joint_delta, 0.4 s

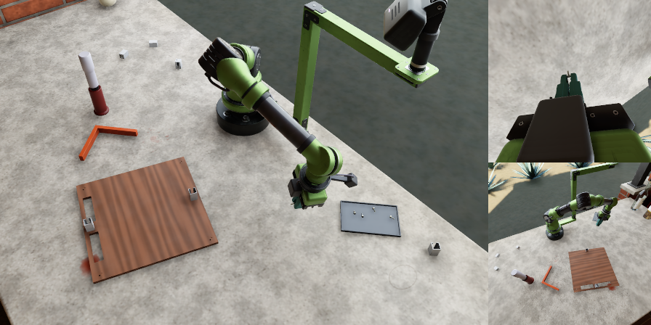R joints -36 53 57 90 -70 97 98, 128 392 69, -5 -28 -96, -41 -87 28, 6. Camera 659 857 970, -41 -54 -74, -79 61 0

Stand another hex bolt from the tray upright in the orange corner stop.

R601450474560483580196499
